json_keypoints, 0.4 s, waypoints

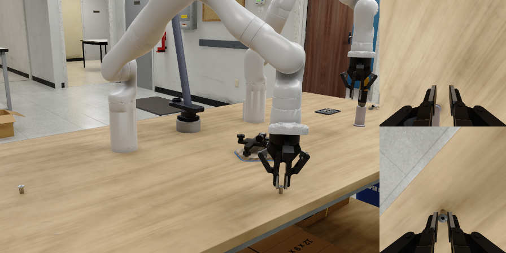R 633 -183 801, 0 0 -100, -70 -71 0, 15. L 459 456 931, 0 0 -100, -87 -50 0, 20. Camera 1216 -934 1189, -76 59 -26, 61 79 0
{"right": {"points": [632.4, -183.6, 921.2, 645.1, -171.0, 801.3, 620.4, -195.8, 801.2]}, "left": {"points": [459.3, 455.6, 1051.4, 441.5, 445.5, 931.4, 476.6, 465.6, 931.3]}}

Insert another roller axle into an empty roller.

{"right": {"points": [627.3, -178.2, 942.5, 634.3, -170.9, 822.5, 620.5, -185.4, 822.5]}}
